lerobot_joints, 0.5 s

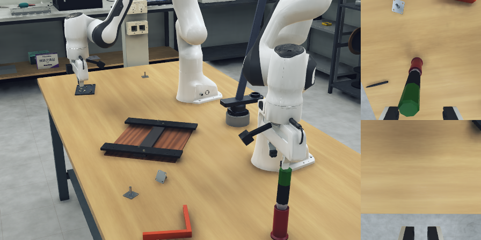R joints -8 12 14 130 -5 38 10, 590 -301 170, 0 0 -100, 0 100 0, 16. L joints -12 -20 -48 150 -20 44 -52, 280 717 231, 2 0 -100, -13 -99 -1, 54. Camera 908 1616 789, -34 -86 -39, -93 38 -1
{"right_j1.pos": -8.1, "right_j2.pos": 11.8, "right_j3.pos": 14.4, "right_j4.pos": 130.3, "right_j5.pos": -4.7, "right_j6.pos": 38.5, "right_j7.pos": 9.7, "right_grip.pos": 20, "left_j1.pos": -12.0, "left_j2.pos": -20.1, "left_j3.pos": -47.8, "left_j4.pos": 150.1, "left_j5.pos": -19.8, "left_j6.pos": 44.4, "left_j7.pos": -51.7, "left_grip.pos": 67}

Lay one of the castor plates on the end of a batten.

{"right_j1.pos": -8.1, "right_j2.pos": 11.8, "right_j3.pos": 14.4, "right_j4.pos": 130.3, "right_j5.pos": -4.7, "right_j6.pos": 38.4, "right_j7.pos": 9.7, "right_grip.pos": 20, "left_j1.pos": -3.1, "left_j2.pos": -23.1, "left_j3.pos": -45.6, "left_j4.pos": 159.7, "left_j5.pos": -25.0, "left_j6.pos": 38.8, "left_j7.pos": -71.0, "left_grip.pos": 67}
